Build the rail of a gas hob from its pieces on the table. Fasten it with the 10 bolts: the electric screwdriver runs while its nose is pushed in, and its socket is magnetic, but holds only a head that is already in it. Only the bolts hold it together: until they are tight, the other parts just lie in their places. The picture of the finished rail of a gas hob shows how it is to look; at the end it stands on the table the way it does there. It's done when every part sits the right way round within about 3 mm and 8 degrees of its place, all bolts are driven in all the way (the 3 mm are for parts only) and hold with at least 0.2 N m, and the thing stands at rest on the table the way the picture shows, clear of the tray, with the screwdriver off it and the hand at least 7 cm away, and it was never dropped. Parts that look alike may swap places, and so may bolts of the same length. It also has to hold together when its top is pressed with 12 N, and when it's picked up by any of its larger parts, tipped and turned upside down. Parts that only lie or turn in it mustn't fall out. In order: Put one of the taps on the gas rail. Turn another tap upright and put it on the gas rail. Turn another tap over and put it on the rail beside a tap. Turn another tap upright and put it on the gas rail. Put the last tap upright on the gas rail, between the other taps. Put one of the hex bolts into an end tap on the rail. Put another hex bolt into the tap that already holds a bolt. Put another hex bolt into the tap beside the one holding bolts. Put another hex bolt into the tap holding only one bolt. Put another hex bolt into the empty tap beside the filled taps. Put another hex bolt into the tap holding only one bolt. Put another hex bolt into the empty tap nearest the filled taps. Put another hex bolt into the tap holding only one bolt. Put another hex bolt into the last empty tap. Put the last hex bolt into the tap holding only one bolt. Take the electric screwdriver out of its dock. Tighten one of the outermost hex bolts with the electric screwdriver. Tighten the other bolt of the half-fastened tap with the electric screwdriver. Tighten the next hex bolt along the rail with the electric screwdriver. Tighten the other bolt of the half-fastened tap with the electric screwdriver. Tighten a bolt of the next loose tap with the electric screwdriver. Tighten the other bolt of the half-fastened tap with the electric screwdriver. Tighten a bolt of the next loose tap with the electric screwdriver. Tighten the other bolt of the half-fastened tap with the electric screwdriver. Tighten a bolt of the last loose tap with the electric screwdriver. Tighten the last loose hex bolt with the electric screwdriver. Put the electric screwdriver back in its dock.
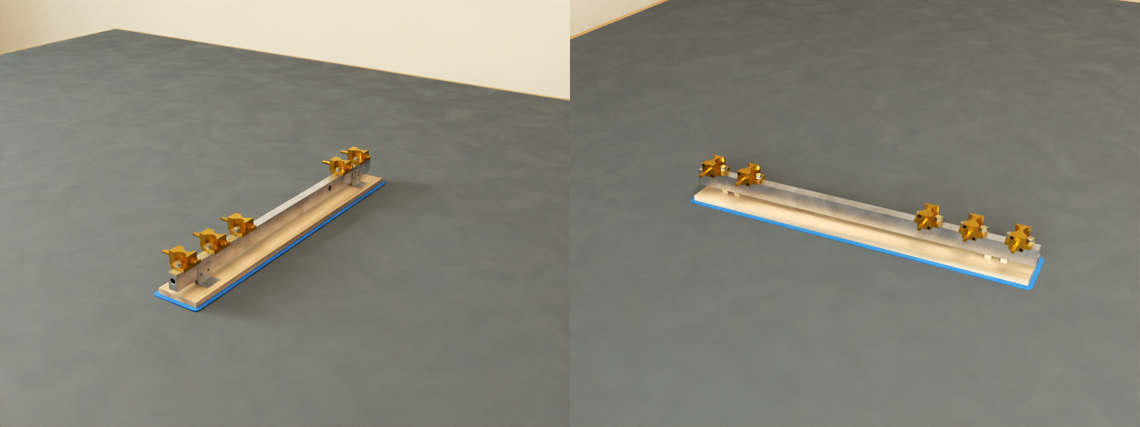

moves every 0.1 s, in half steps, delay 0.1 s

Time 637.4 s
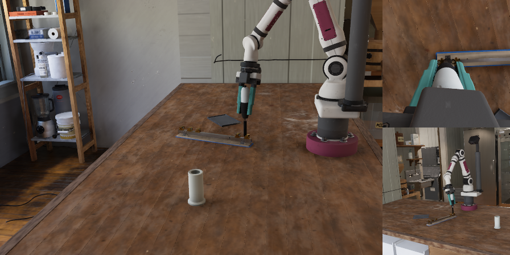C518 R549601586486597479419501558030

R500506500
R500508500
hold
hold
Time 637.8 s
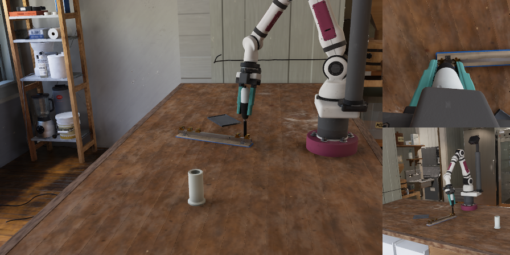C518 R549601586486597479419501558030

hold
hold
R500508500
hold
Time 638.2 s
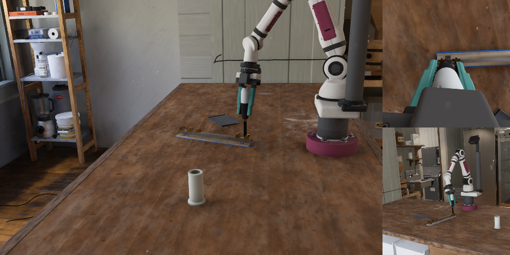C518 R549601586486597479419501558030

hold
hold
hold
hold
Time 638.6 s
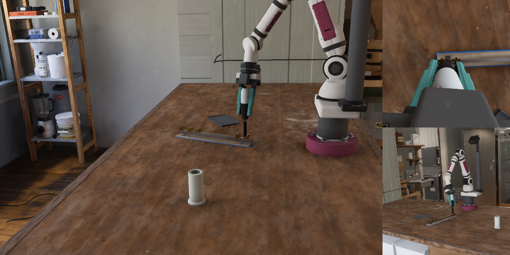C518 R549601586486597479419501558030

R500508500
hold
hold
hold
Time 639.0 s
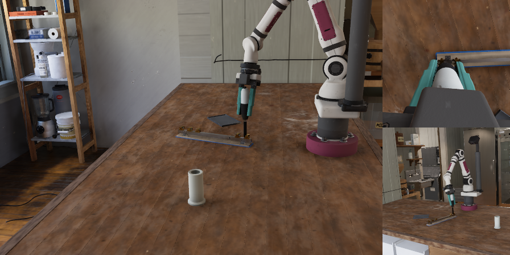C518 R549602586486597479419501558030

hold
hold
hold
R500508500
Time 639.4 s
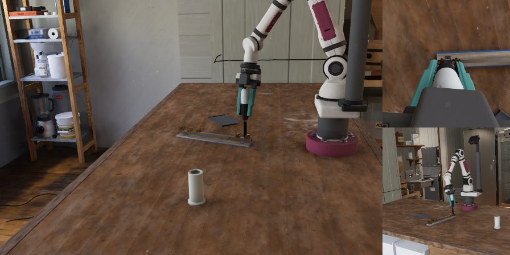C518 R549602586486597479418501558030

hold
hold
hold
hold
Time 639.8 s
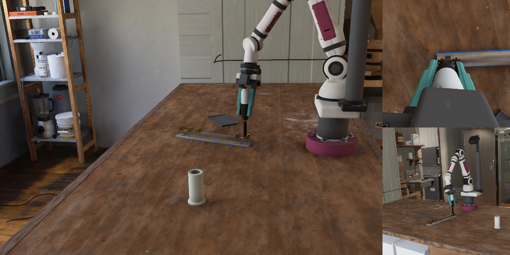C518 R549602586486597479419501558030

hold
R500506500
R500504500
R500502500500498500500
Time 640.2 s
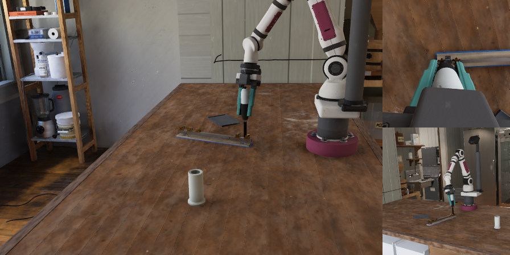C518 R549602586486597479419501558030

R500500500500496500500
R500500500500494500500
R502500499500492500500
R502500499
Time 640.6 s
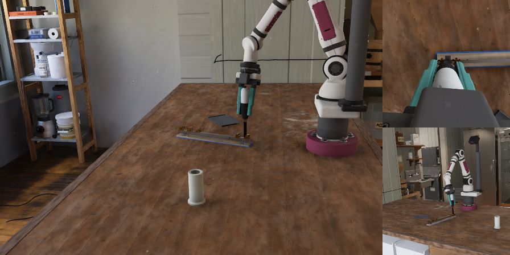C518 R549601586486597478417501556030

R500500500
R501500502
R501498502
R501494502
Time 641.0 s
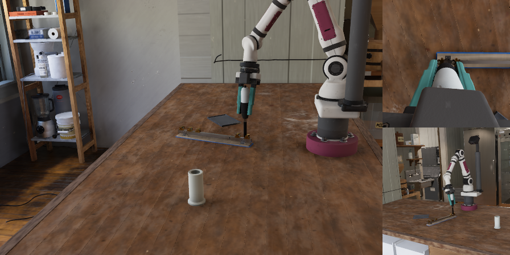C518 R549601586487597478416501554030

R501492502502498499500
R500492500502502499500
R500494500502510499500
R498496501502510499500
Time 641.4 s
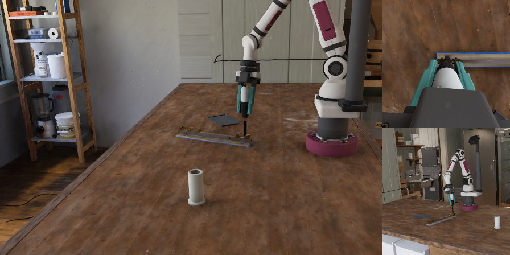C518 R549600587487597478416501555030

R500498500500506500500
hold
hold
hold
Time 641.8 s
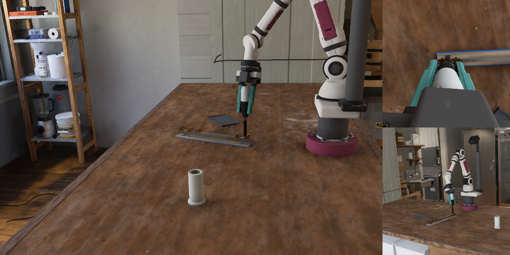C518 R549599586486597479419501559030

hold
hold
hold
hold
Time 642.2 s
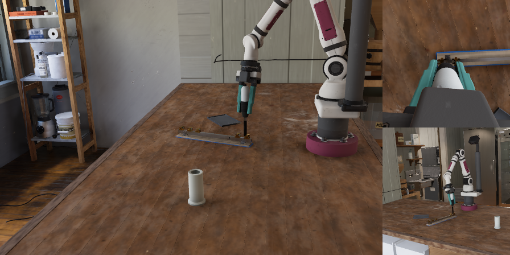C518 R549599587486597479419501559030

hold
hold
hold
hold
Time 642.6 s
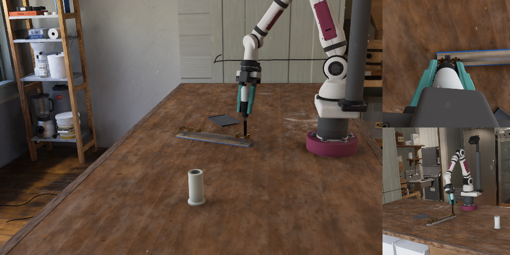C518 R549599587486597479419501559030

hold
hold
hold
hold
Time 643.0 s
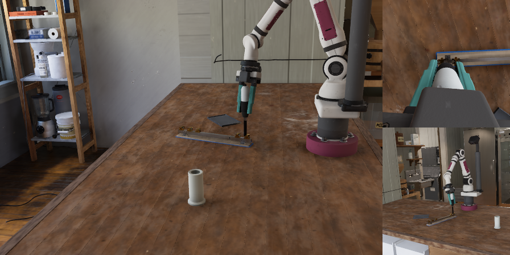C518 R549599587486597479419501559030

hold
hold
hold
R501494502
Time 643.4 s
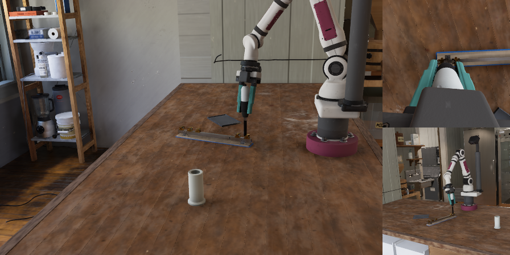C518 R549599587486597479419501559030

R501490502
R501488502
R502490499
R506494494
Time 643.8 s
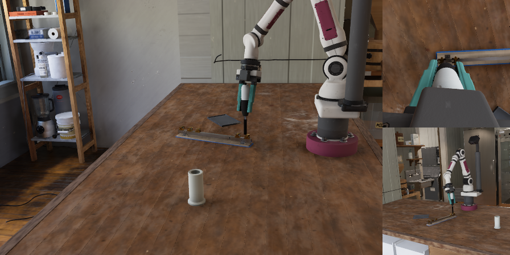C518 R549598587486597479419501559030

R512496490
R517498489
R515500490
R510504494
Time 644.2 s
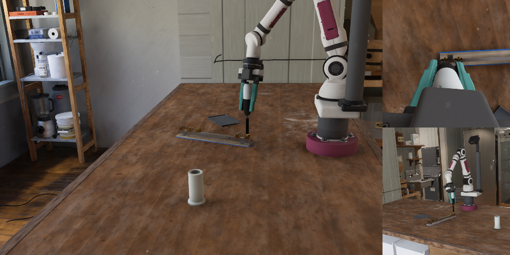C518 R551597585485597479419500559030

R505506497
R502506499
R501504502
R499502503
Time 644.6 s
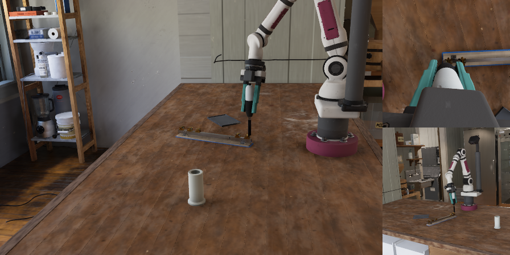C518 R553598584486597479419501559030

R499502503
hold
hold
hold
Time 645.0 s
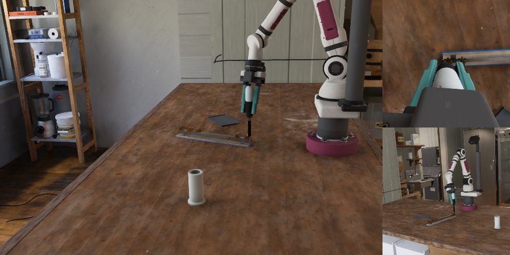C518 R553599585486597479419501559030

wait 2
R500500500
R500504500
R500506500
R500504500
R500502500
R500504500
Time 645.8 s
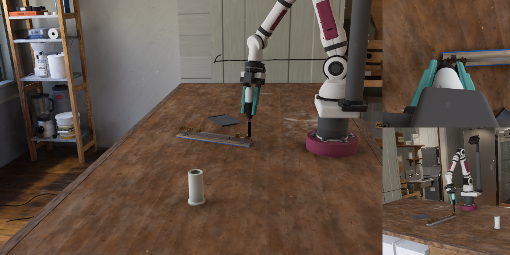C518 R553600585486597479419501559030

R500506500
R500506500
R500506500
R500506500
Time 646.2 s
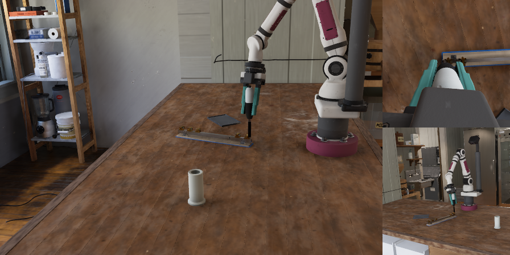C518 R553600585486597479419501559030

hold
R502506499
R502506499
hold
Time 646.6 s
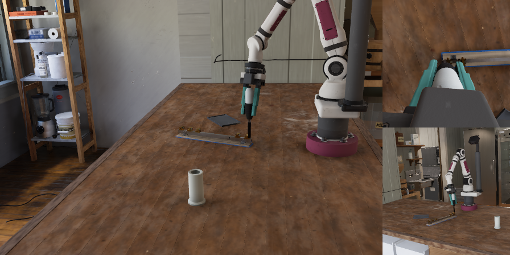C518 R553601585485597479419500559030

R500506500
hold
R501506502
hold
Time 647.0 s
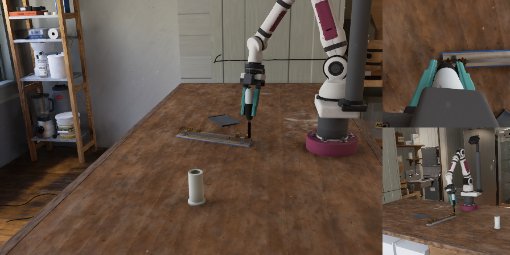C518 R553601585486597479419501558030

hold
hold
hold
hold
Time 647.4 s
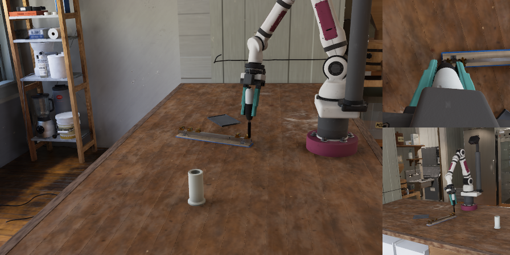C518 R553601585485597479419501559030

R502504499
R502502499
R502500499502496499500
R502500499500494500500
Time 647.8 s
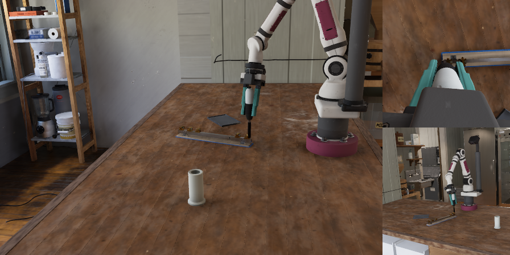C518 R553601585485597479419500559030

R502500499500492500500
R500498500
R501498502499496498500
R501496502
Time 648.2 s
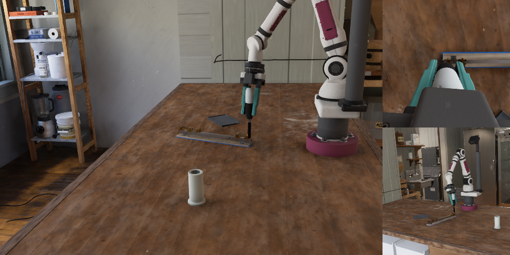C518 R553601584486597479417500555030

R501492502
R502490499502500499500
R500490500
R500494500500502500500
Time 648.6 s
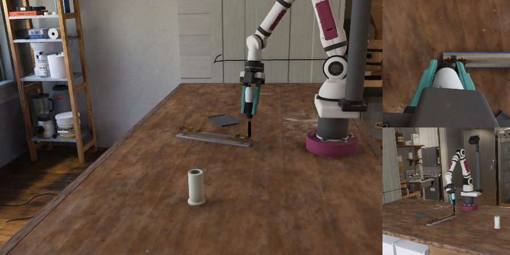C518 R553600585487597478416501554030

R500496500500508500500
R501498497500510500500
R499498498
R500498500500502500500
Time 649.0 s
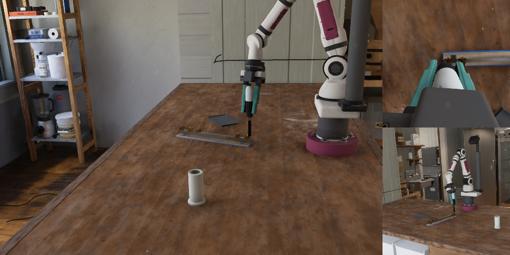C518 R553599584486597479419501558030

hold
hold
hold
hold
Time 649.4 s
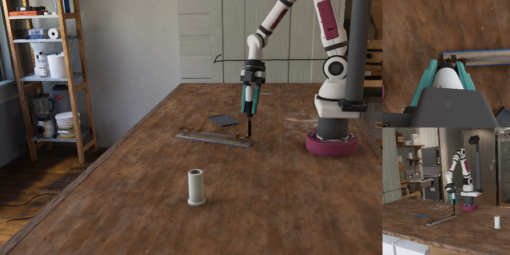C518 R553599584486597479419501559030

hold
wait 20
R500492500
R500482500
R492474503
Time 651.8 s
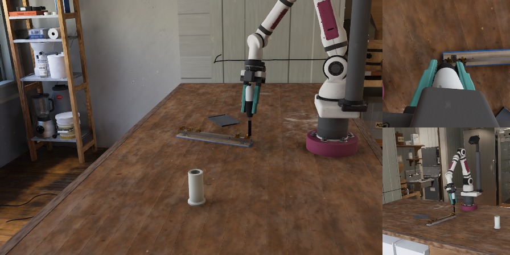C518 R553598584486597479419501559030

R481472507
R464480514
R452492518
R454502517
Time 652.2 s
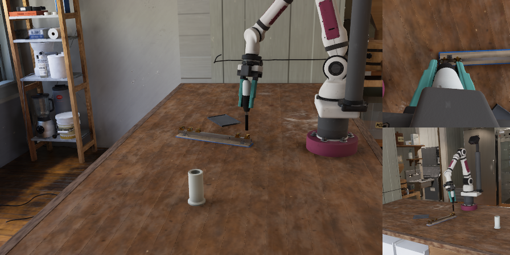C518 R549594586486597479419501559030

R464506514
R475510509
R483512504
R489510502
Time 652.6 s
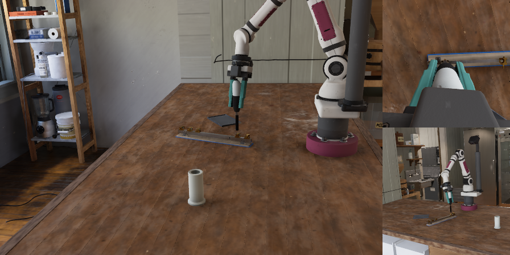C518 R541595589486597479419501559030

R497508502
hold
R500502500
hold
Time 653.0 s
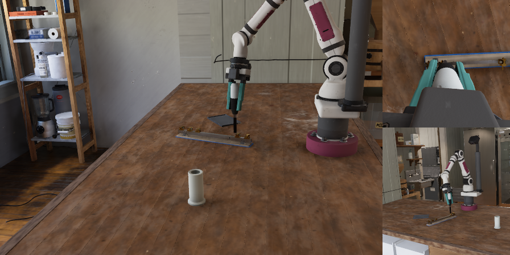C518 R540597589486597479419501559030

hold
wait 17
R504498500
R512500500
R521502499
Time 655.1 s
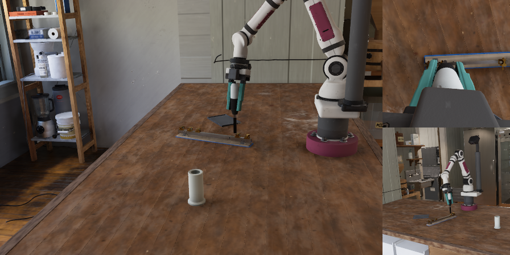C518 R540597589486597479419501559030

R523502499
R520502502
R510504501
R503504501
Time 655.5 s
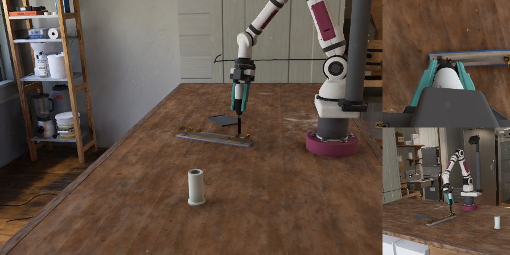C518 R544598589486597479419501559030

hold
hold
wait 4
R497500499
hold
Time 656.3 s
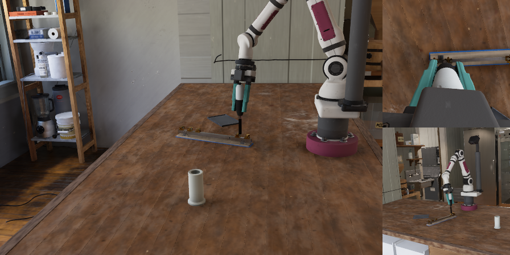C518 R545598589486597479419501559030

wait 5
R500500500
hold
hold
R500500500
hold
R500500500
R500500500
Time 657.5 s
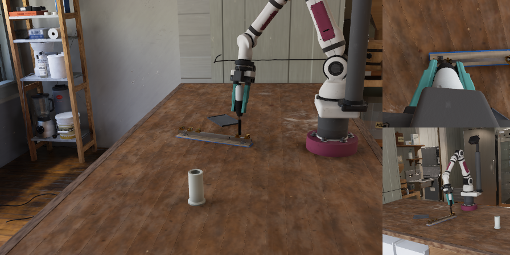C518 R544599589486597479419501559030

hold
R500502500
hold
hold
hold
